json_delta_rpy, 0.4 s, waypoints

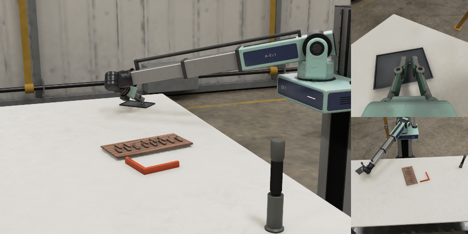R 625 -596 32, -69 -50 -53, -59 81 0, 12. Base. Camera 1272 1816 601, -31 -91 -26, -95 33 -1

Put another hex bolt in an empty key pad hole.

{"arm": {"position": {"x": -2.6, "y": -2.3, "z": -11.1}, "rotation": {"roll": 0.0, "pitch": 0.0, "yaw": -0.4}}, "base": {"forward": 0.0, "left": -0.5, "turn_left": 0.0}}
